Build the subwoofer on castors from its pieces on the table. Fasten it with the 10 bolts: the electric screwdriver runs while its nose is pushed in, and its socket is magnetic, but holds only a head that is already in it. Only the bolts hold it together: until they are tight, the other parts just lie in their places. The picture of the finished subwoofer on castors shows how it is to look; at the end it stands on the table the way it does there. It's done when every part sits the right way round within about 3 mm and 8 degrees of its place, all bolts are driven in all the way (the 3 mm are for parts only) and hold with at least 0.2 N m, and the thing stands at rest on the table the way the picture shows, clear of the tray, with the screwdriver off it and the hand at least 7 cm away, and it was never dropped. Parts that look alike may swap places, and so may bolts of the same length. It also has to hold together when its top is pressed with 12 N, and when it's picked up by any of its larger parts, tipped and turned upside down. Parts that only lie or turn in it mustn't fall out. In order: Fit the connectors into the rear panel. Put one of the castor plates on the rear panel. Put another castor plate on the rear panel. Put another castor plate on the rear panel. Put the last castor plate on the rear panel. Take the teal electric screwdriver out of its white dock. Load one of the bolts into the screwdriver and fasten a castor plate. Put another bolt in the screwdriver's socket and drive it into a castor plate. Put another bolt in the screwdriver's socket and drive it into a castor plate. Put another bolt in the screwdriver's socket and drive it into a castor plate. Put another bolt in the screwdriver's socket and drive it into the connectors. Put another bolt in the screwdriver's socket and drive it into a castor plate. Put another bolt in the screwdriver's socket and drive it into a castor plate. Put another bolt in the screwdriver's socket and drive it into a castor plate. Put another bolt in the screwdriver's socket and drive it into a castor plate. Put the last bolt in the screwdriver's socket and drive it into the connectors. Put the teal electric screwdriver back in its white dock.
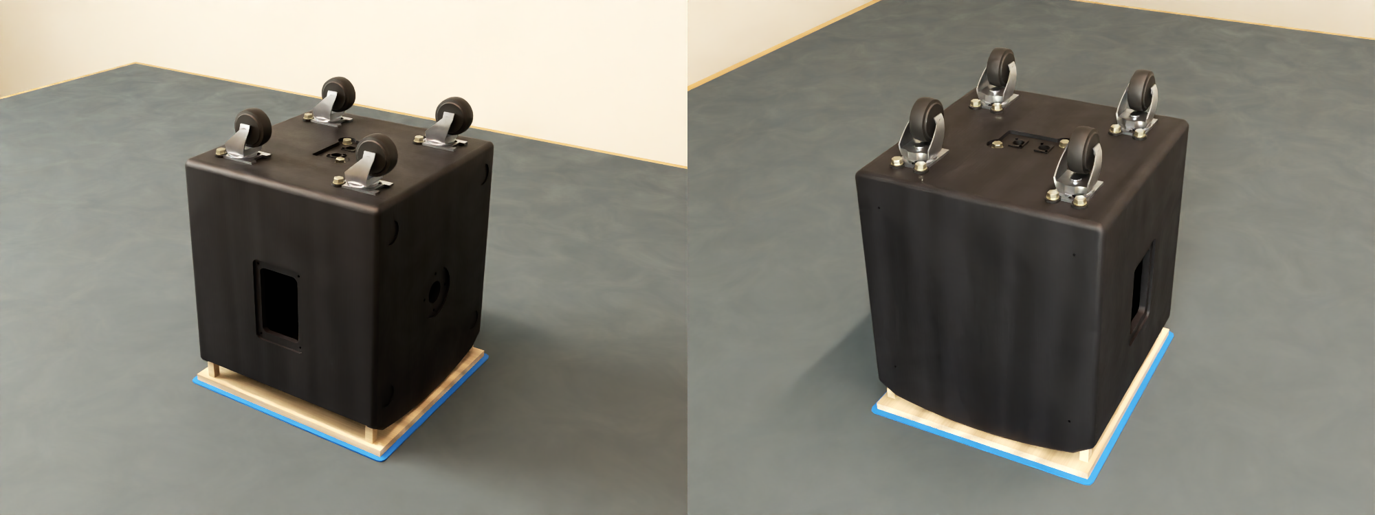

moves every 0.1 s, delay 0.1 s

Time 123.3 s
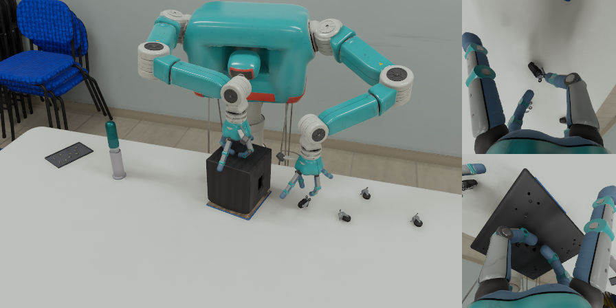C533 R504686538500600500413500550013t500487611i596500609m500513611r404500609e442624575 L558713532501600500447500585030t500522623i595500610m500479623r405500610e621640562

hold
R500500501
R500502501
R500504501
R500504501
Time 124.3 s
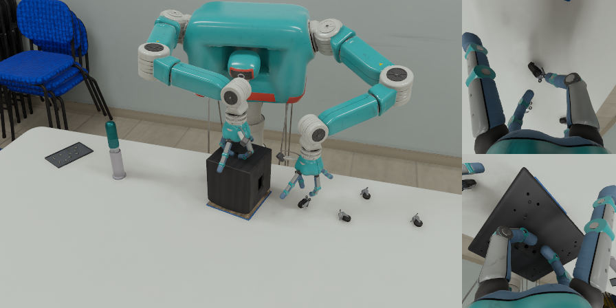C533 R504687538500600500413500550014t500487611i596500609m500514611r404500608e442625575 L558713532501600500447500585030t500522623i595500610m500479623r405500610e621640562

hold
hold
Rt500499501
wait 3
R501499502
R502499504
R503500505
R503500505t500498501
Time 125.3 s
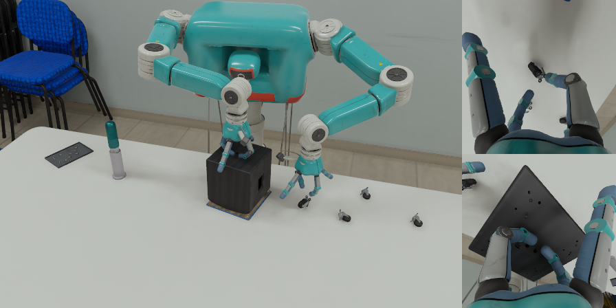C533 R504687539500600500413500550013t500487611i596500609m500514611r404500608e442625575 L558713532501600500447500585030t500522623i595500610m500479623r405500610e621640562

R504500506
R504500506
R505500506
R505500505
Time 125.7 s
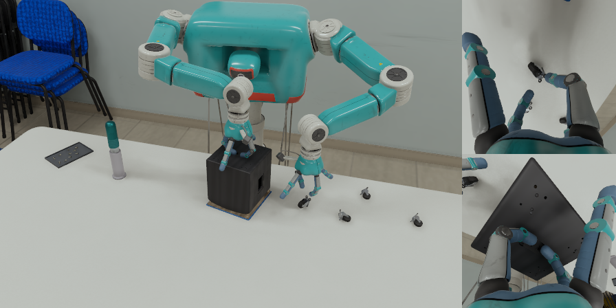C533 R505687540500600500413500550014t500486611i596500609m500513611r404500608e442625575 L558713532501600500447500585030t500522623i595500610m500479623r405500610e621640562

R504499504t500499501
R504498504
R504494504m500501501
R503488505t500490502m500510501
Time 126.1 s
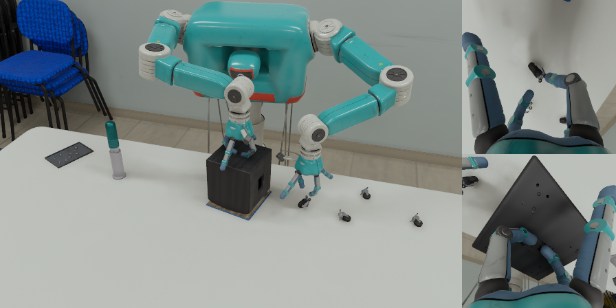C533 R506687541499600500414500550014t500486611i596500609m500514611r404500608e443624575 L558713532501600500447500585030t500522623i595500610m500479623r405500610e621640562

R501482504t500482501m500515500
R498482502t500486501m500512500
R498486501t500495499m500506500
R499490501t500501499
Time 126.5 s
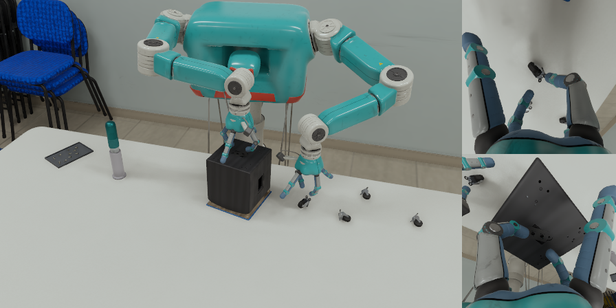C533 R506680542500600500413500550042t500471612i596500609m500526611r404500608e442621575 L558713532501600500447500585030t500522623i595500610m500479623r405500610e621640562

hold
hold
Rt500501500
hold
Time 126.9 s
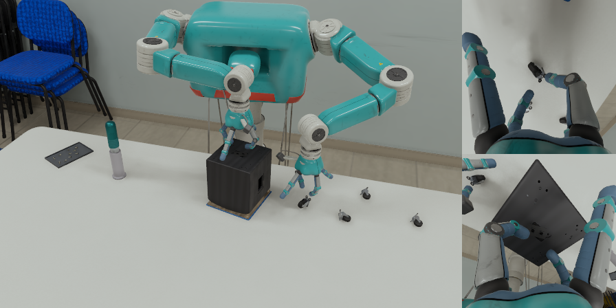C533 R506679542500600500413500550040t500473611i596500609m500526611r404500608e441620575 L558713532501600500447500585030t500522623i595500610m500479623r405500610e621640562

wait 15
Rt500501500m500499500
R501500502t500510500m500491500
R503503504t500512500m500488500
R505508508t500504499m500495499
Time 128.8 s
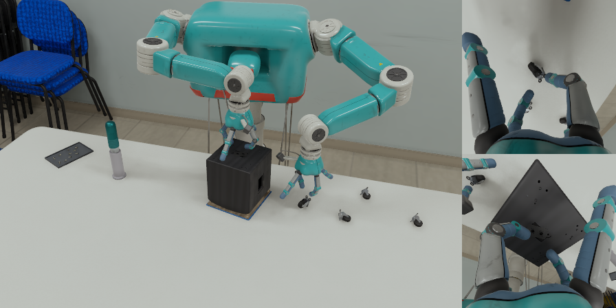C533 R506680542500600500413500550030t500479612i596500609m500522612r404500608e442621575 L558713532501600500447500585030t500522623i595500610m500479623r405500610e621640562

R506512510t500505496i499500501m500490494r502500502
R505511509t500512491i497500503m500481485r503500503
R504508507t500518486i494500505m500474477r505500504
R503504505t500515489i494500505m500479483r505500504
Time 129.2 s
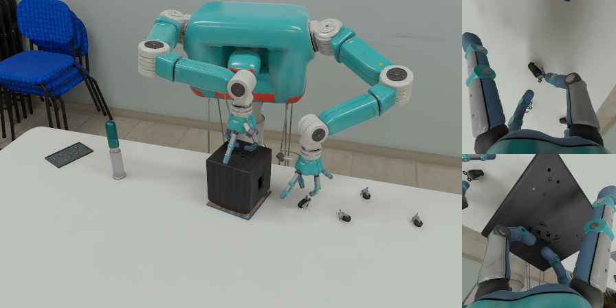C533 R508685545500600500413500550002t500490605i594500610m500506603r406500610e442624575 L558713532501600500447500585030t500522623i595500610m500479623r405500610e621640562

Rt500509496i494500504m500488494r505500504
Rt500507499i495500504m500491497r505500504
Rt500493507i506500495m500511509r494500495
Ri508500493
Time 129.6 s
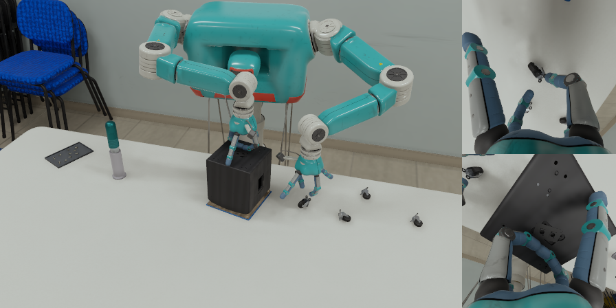C533 R509686546500600500413500550000t500493607i589500615m500503604r411500615e443624575 L558713532501600500447500585030t500522623i595500610m500479623r405500610e621640562

Ri507500493m500510506
Ri504500497
hold
R500499501i503500497
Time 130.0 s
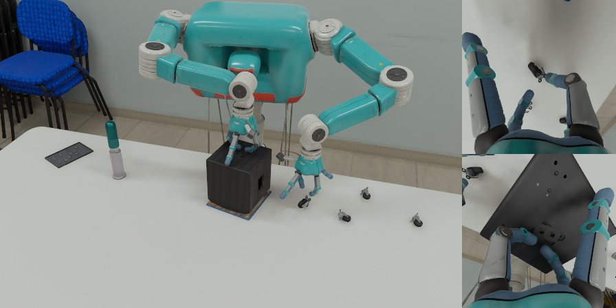C533 R509686546500600500413500550013t500486611i594500610m500513611r404500609e443624575 L558713532501600500447500585030t500522623i595500610m500479623r405500610e621640562

R500502500
R499504500i501500499
R500503501
R500498501
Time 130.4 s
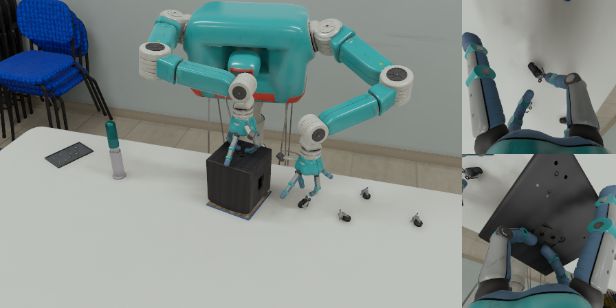C533 R509687546500600500413500550013t500487610i596500608m500513610r404500608e443625575 L558713532501600500447500585030t500522623i595500610m500479623r405500610e621640562

hold
hold
hold
Rt500499501
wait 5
R499498500
R498498499
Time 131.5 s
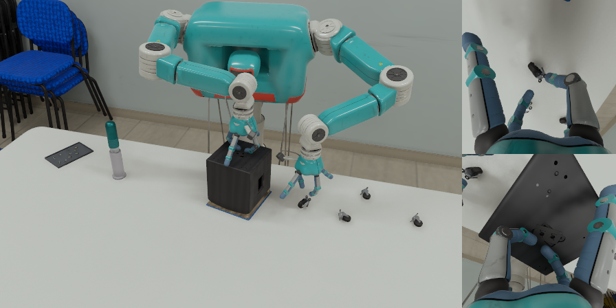C533 R508687546500600500413500550014t500486611i597500608m500513611r404500608e443624575 L558713532501600500447500585030t500522623i595500610m500479623r405500610e621640562

R497498498t500499501
R498499497t500499501
R499499495
R500499495
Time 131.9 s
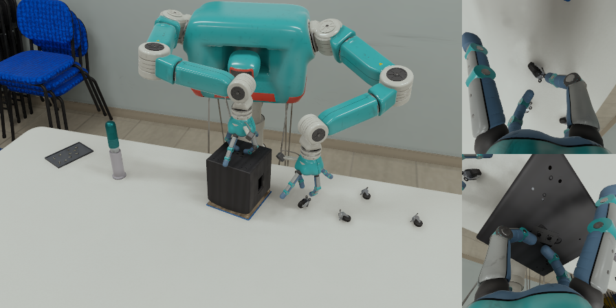C533 R508687544500600500413500550014t500486611i597500608m500513611r404500608e443624575 L558713532501600500447500585030t500522623i595500610m500479623r405500610e621640562

R499499494
R499499495
R499498494t500499501
R499497494 L500499500
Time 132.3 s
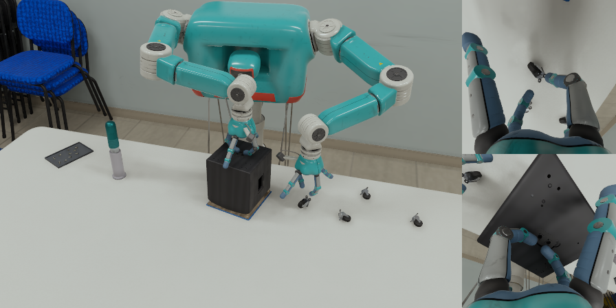C533 R508687543500600500413500549013t500487611i597500608m500513611r404500608e444625575 L558713533501600500447500585030t500522623i595500610m500479623r405500610e621640562

R499494494
R498490497t500493501m500505500
R496485499t500484500m500515499
R496482503t500487500m500513500
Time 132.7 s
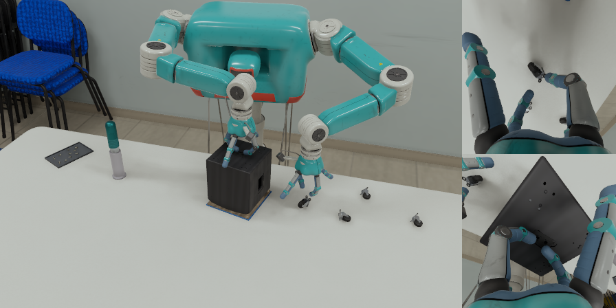C533 R507683542500600500413500550032t500476612i597500608m500522611r404500608e443623575 L558713532501600500447500585030t500522623i595500610m500479623r405500610e621640562

R497483503t500493499
R499488502m500503500
R500494501t500501500
hold
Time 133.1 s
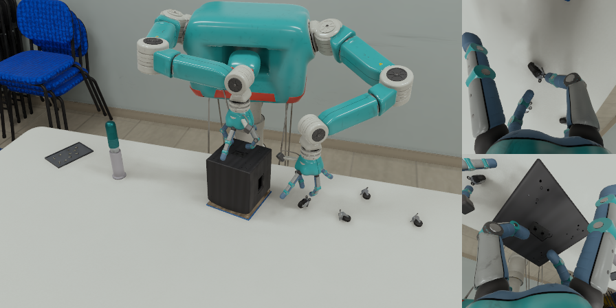C533 R506679542500600500413500550041t500473611i597500608m500527611r404500608e442620575 L558713532501600500447500585030t500522623i595500610m500479623r405500610e621640562

hold
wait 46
Rt500504500m500497501
R500500501500499500500t500505500m500495501
R500502500500497500500t500505500m500495500
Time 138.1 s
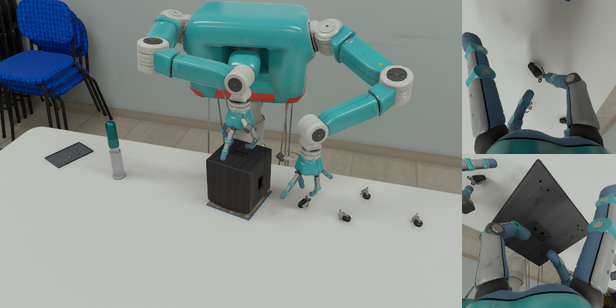C533 R506679542500600500413500550037t500476611i597500608m500526611r404500608e442620575 L558713532501600500447500585030t500522623i595500610m500479623r405500610e621640562

R500505499500494500500t500504500m500494500
R501508499500492500500t500503500m500494500
R501509500500492500500t500503500m500495500
R501508500499494500500t500503500m500494500
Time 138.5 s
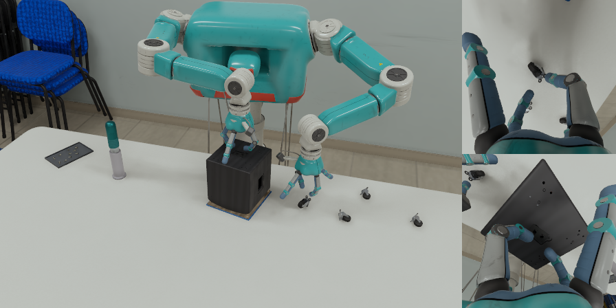C533 R506683541500600500409500541025t500481611i597500608m500519612r404500608e442623575 L558713532501600500447500585030t500522623i595500610m500479623r405500610e621640562

R501505500499497500500t500504500m500494500
R501502501t500504500m500494500
R500501501500499500500t500504499m500494499
Rt500505499m500495499
